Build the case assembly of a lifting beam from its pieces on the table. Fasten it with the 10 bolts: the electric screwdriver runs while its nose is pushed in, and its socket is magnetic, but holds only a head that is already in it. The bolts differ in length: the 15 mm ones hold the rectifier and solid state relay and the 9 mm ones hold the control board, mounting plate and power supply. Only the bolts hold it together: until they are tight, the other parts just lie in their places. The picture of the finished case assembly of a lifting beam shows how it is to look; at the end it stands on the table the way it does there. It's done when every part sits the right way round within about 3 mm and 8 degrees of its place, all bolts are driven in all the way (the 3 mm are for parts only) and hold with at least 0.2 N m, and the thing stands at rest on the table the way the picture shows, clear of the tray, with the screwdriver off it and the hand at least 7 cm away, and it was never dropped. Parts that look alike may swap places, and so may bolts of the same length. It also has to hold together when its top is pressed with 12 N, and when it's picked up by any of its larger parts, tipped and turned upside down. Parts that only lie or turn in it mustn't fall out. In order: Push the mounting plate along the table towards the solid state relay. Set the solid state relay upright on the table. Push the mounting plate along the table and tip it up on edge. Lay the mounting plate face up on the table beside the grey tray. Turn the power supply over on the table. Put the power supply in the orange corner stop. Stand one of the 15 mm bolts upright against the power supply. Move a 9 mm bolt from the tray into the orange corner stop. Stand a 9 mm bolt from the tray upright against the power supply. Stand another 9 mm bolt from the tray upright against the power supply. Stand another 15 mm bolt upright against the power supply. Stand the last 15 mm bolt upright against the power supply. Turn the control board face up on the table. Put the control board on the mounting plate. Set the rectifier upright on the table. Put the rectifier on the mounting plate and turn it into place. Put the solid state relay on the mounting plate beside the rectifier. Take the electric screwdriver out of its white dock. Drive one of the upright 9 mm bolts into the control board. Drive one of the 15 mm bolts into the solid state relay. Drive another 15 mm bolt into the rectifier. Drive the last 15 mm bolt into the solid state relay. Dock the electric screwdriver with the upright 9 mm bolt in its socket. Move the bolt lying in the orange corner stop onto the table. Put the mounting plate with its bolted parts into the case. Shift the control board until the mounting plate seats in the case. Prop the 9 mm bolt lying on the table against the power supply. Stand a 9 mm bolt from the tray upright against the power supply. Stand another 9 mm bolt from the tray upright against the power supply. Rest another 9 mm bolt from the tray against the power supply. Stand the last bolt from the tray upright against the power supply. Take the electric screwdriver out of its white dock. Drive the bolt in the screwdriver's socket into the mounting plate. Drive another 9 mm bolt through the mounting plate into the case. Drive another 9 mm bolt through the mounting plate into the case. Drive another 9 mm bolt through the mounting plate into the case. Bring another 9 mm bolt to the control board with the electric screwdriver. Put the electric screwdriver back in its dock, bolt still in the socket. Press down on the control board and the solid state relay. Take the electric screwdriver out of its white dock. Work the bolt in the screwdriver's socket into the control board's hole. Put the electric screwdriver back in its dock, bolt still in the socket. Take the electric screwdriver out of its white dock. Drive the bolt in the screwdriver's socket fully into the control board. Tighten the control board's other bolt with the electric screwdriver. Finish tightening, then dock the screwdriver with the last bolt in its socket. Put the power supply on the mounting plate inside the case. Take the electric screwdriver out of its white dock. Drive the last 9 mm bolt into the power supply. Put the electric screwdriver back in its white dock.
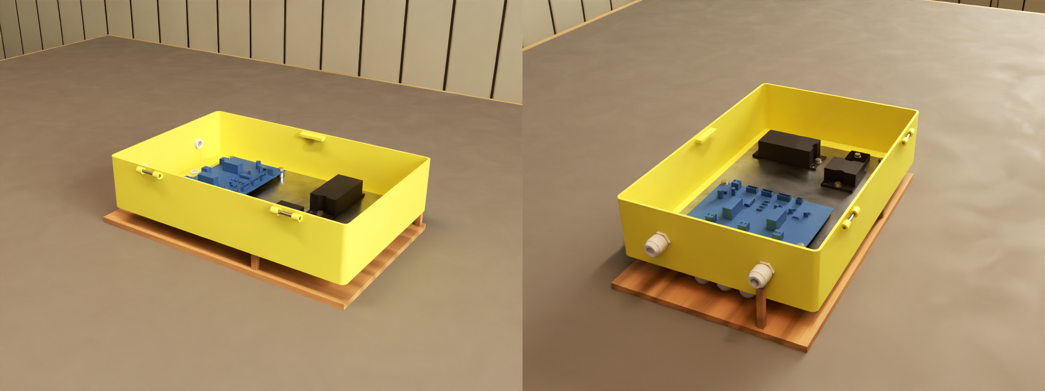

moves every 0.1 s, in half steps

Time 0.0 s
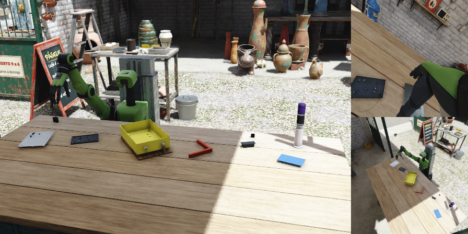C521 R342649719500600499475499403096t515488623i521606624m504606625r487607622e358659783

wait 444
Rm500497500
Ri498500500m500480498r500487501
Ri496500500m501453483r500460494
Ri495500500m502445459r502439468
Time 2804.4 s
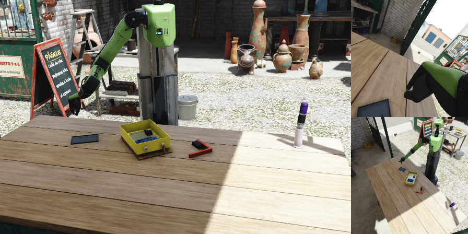C521 R358668714486599503414486549000t515536625i516557625m506544574r490540566e386619774

R523494483497494495500
R513498490498496496500
hold
R502500499
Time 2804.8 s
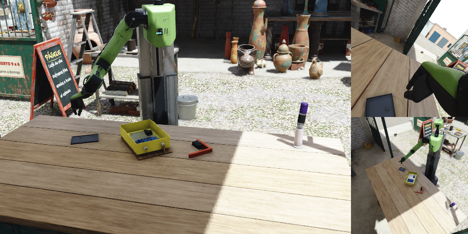C521 R361668711488599501412489546000t515536625i516557625m506544574r490540566e387619773

hold
hold
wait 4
R500494500
R500488500e500488500
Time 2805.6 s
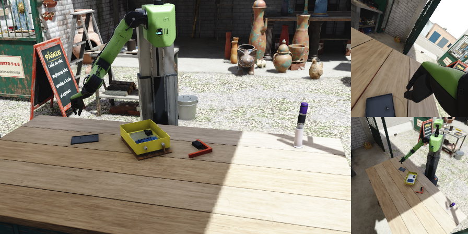C521 R362667711488599501412489546000t515536625i516557625m506544574r490540566e387619773

R500488500
hold
hold
hold
hold
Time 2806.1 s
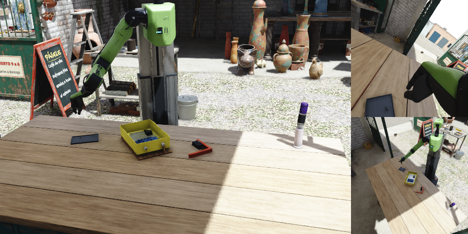C521 R362666711488599501412489546000t515536625i516557625m506544574r490540566e387618773

hold
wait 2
R502500499
R513508498496506500500
R527516501488512499500
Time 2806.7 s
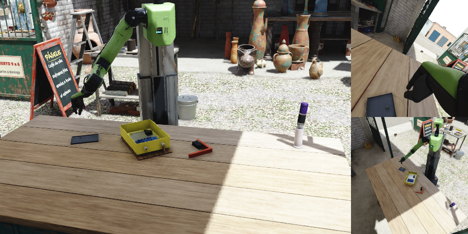C521 R363667710489599499413491549000t515536625i516557625m506544574r490540566e387618773

R544532504486518498500
R559546508487524495500
R563560508494530492500
R560564505502532490500
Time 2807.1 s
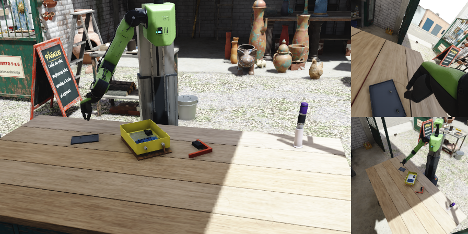C521 R375677712492599494424498564000t515536625i516557625m506544574r490540566e395623773

R547562502510530489500
R537556503513524490500
R526554503507516492500
R517554503502510495500
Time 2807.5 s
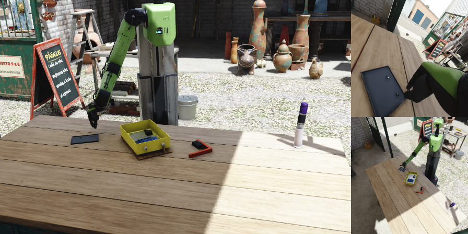C521 R382689713497600502434497575000t515536625i516557625m506544574r490540566e404624765

R510546502
R505536502498502496500
R503526501
R502520499
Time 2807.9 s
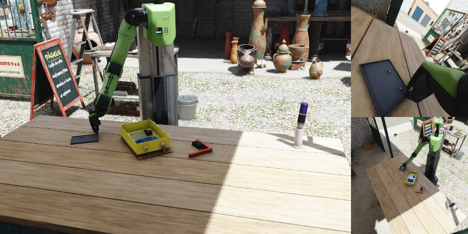C521 R383696713500600501435499576000t515536625i516557625m506544574r490540566e408624763

hold
R500504500500500500500
hold
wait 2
Rt500504500i500498500
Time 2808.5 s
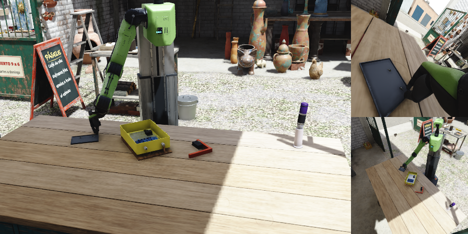C521 R383697713500600501435499576000t515536625i516557625m506544574r490540566e408624762

Rt500506500i500496500
Rt500506500i500495500
Ri500495500
Rt501506498i501495498m501500499r500500499
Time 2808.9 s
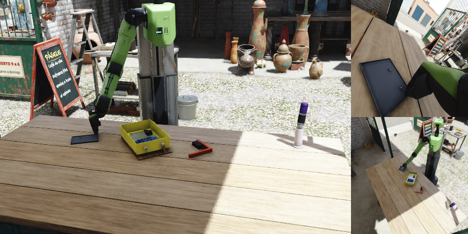C521 R383697713500600501435499576000t515541625i516554626m506544574r490540566e408624762

Rt501511496i502491496m501500497r500500497
Rt501513496i502489496
Rm500500497r500500497
Rm500500497r500500497
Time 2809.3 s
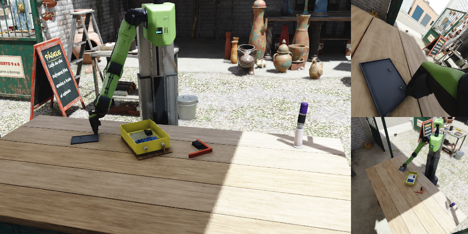C521 R383697713500600501435499576000t515543625i517553626m507544571r490540563e408624762

Rm500500497r500500497
Rm500500497r500500497
Rm500500497r500500497
Rm500500497r500501497
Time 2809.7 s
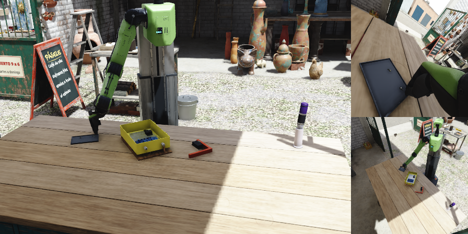C521 R383697713500600501435499576000t514543625i517553626m507544567r490540559e408624762

Rm500500497
Rm500500497r500501498
Rm500501498r500501499
Rm500501498r500501499
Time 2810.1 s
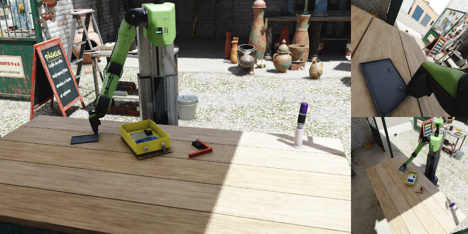C521 R383697713500600501435499576000t514543625i517553626m507545563r490542556e408624762

Rm500501499r500501499
Rr500501499
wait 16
R497500499
R495500498500498500500
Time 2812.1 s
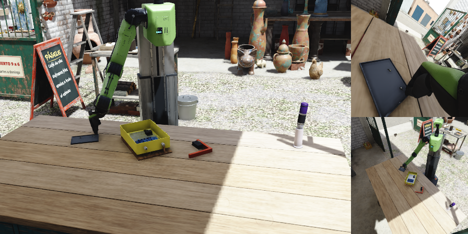C521 R383697713500600501435499576000t514543625i517553626m507545563r490543556e408623762

R492502497
R492504497497498499500
R492504497
R493506499499498498500
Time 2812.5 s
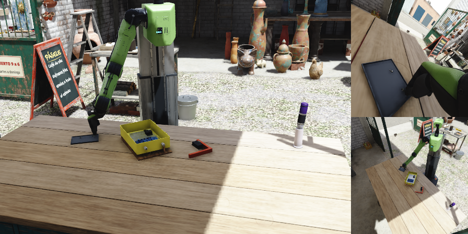C521 R381698713500600500434500575000t514543625i517553626m507545563r490543556e407623762

R495506498
R499508498
R500508500
R501506502
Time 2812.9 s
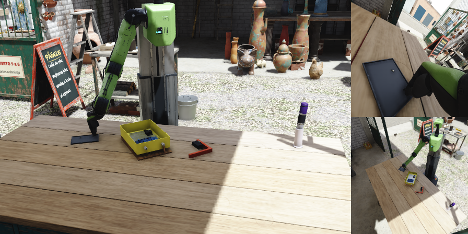C521 R380700712501600500434501575000t514543625i517553626m507545563r490543556e408622761

R500504500
hold
Rt501509497i501491497
Rt502509497
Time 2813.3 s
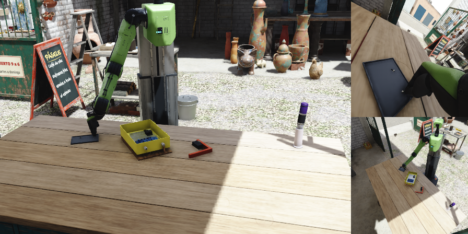C521 R380700712501600500434501575000t514544624i517551626m507545563r490543556e408622761

hold
Rt502507497i501492497m500500501r500500501
R498500501i501493497m500500502r500500502
R495502498500500500500m500499502
R494502496t502510496i502490496m500500501
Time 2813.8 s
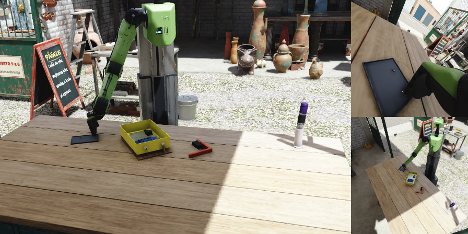C521 R380700712501600500434501575000t514544624i517551625m507545564r490543557e408622760

R493500494m500500499r500500499
R492500493499502498500t502510497
R491500491
R494500492m500500499
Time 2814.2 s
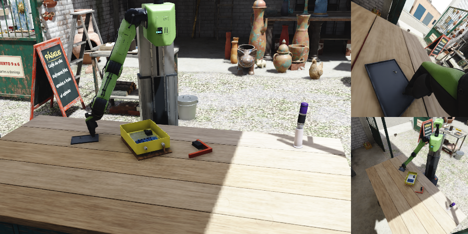C521 R379700711502600500435502576000t514544624i517551625m507545564r490543556e408620758

R494500496
hold
R500496500
R503488501501498502500
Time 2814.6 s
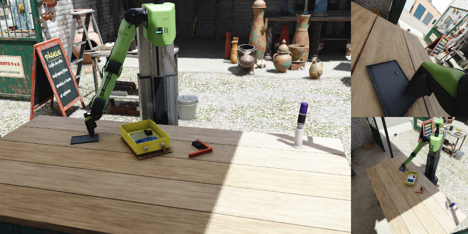C521 R378700710502600500435502576000t514544624i517551625m507545563r490543556e408620757

R503482501
R501484502
hold
R501500502500500500500
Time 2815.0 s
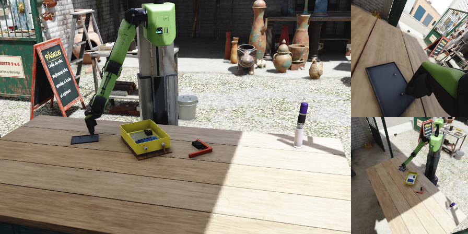C521 R378697711501600500434500575000t514544624i517551625m507545563r490543556e407621759

hold
hold
R502498499
R512496501
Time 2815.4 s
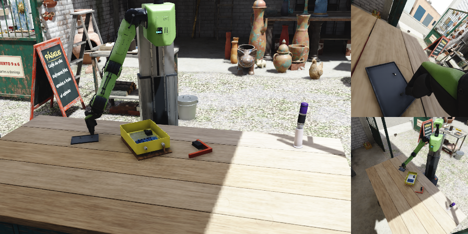C521 R378697711501600500434501575000t514544624i517551625m507545563r490543556e407621759

R519494502
R515496504
hold
hold
hold
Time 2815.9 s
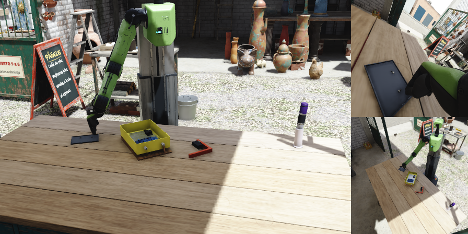C521 R381697711501600500434500575000t514544624i517551625m507545563r490543556e407622761

hold
hold
hold
hold
R500500500
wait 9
Ri501491497
Rt502504499i500498500
Rt501486503i498516503m500500503r500500501
Rt499467503i498538502m500499506r500499504
Rt501452500i498544499m500500506r500497507
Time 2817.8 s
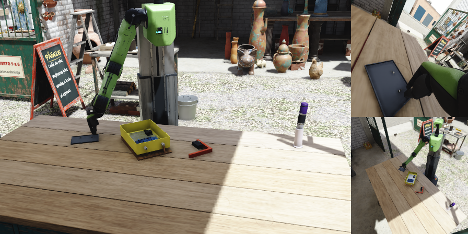C521 R381697711501600500434500575010t514531627i515568628m507544566r490542558e407622761

Rt501461497i500537495m500500504r500498508
Rt501473495i500521495m500500506
Rt500487497r500500503
hold
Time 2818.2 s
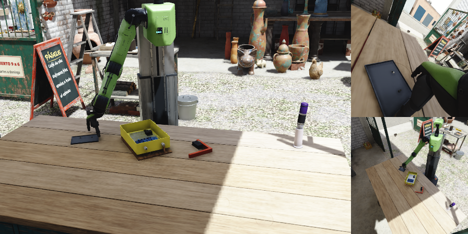C521 R381697711501600500434500575070t515490623i515605624m507544573r490540566e407622761

hold
hold
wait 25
R500492500500500500500
R500484500501500502500
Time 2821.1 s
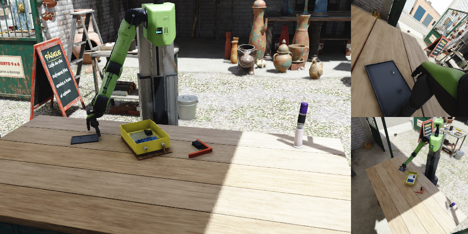C521 R381696711501600500434500575072t515488623i515606623m507544574r490540566e407622761

R500472500502500504500
R501460502502498504500
R500446500500498504500
R500438500498496505500t500503501i500492502
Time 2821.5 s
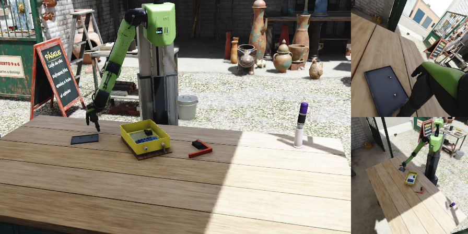C521 R381687711497600500433498574072t515488623i515606623m507544574r490540566e405623763

R498444501490490507500t500511501i500488502
R497458504480484509500t500511501
R499462503476482509500i500494500
R499458503476482509500t500504500i500496500
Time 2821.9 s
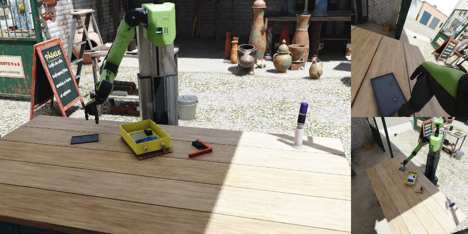C521 R380677711492599486425503566054t515499624i515593625m507544574r490540566e399625773

R501456502477484508500t500504501i500496501
R501458502479488508500t500513501i500488501m500500498r500500498
R500462500483490506500t500501500i501500500m500499500r499500500
R500468500487492506500i500503499r500500501
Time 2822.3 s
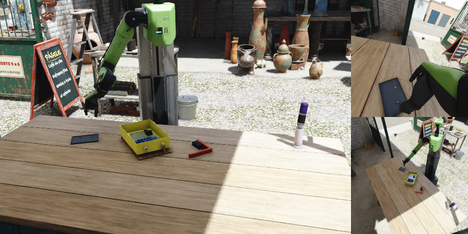C521 R380668710488595472419507559044t515506625i515587626m507543573r490540565e392625781

R500480500493494503500r500500501
hold
hold
hold
hold
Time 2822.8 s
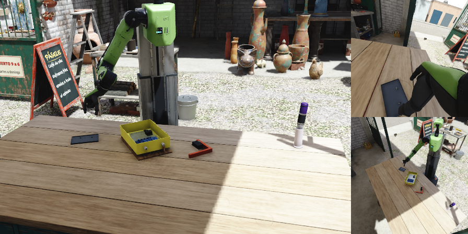C521 R380667710488594470418508557050t515502625i515591625m507543574r490540566e391625782

hold
R504500498 B500500504
R508498494499498498500 B500500512
R516496488500496496500 B500500523
R525496482499492494500 B500500533
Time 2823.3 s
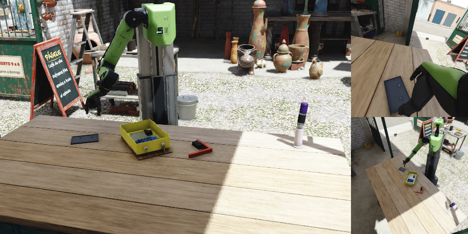C521 R385666707491595469416509553050t515502625i515591625m507543574r490540566e393625779

R530496479499490494500 B500500542
R531496481498490492500 B500500551
R530496484499492494500 B500500558
R529496486499492494500 B500500565
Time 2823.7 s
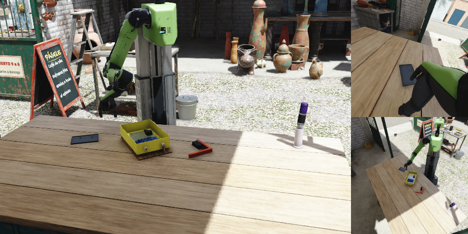C521 R411666693502595468407514535050t515502625i515591625m507543574r490540566e405626767

R528496489499492494500 B500500571
R527498492502492495500 B500500577
R523498493502494495500 B500500581
R520498495500496496500 B500500583
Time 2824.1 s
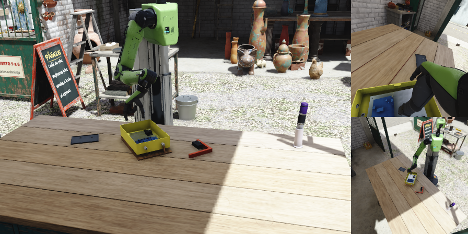C521 R448665682514595471402518509050t515502625i515591625m507543574r490540566e425627754

R514498498499496498500 B500500584
R509498500499496498500 B500500585
R507498501 B500500585
R503500501 B500500584
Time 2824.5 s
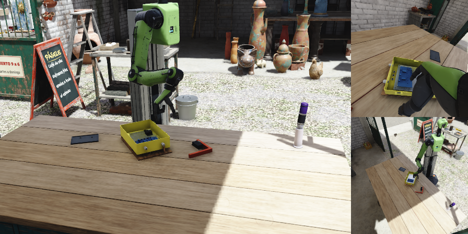C521 R488665681523594476403519483050t515502625i515591625m507543574r490540566e446627745

R498500501 B500500580
R491500500501502502500 B500500576
R486500498499504503500 B500500571
R483502497499506503500 B500500564
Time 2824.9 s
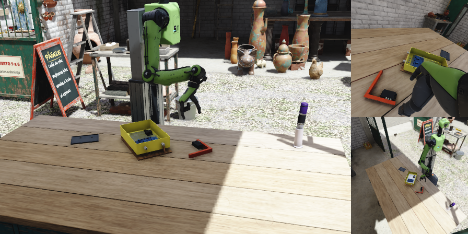C521 R520665688526595481409518463050t515502625i515591625m507543574r490540566e466627742

R480502494497506504500 B500500556
R476502491495506504500 B500500548
R473502490495508504500 B500500540
R471502490495508504500 B500500531
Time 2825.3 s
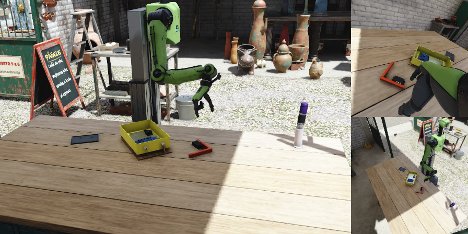C521 R536665695526595481412515454050t515502625i515591625m507543574r490540566e477626741

R468504489495510504500 B500500521
R467504487494510505500 B500500511
R466504485494510505500 B498500503
R470504488495508503500 B492500499
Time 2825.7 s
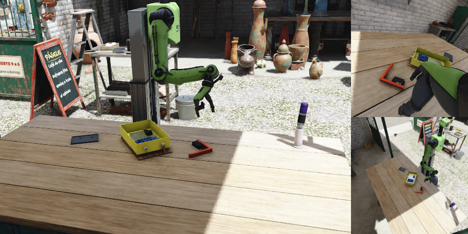C521 R534666694522595477411510456050t515502625i515591625m507543574r490540566e477625740

R477502493496506502500 B483500499
R485498496 B474500499
R491498500 B465500500
R494498501500500500500 B457500500
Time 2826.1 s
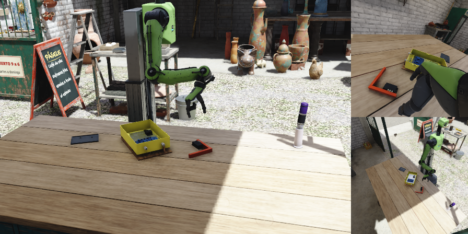C521 R522667695520595474409508459050t515502625i515591625m507543574r490540566e465625741

B450500500
R498498501 B444500500
B438500500
B433500500
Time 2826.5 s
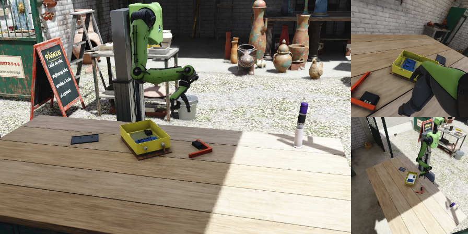C521 R500667702520595474409508459050t515502625i515591625m507543574r490540566e443625748

B430500499
B428500500
B427500500
B426500500
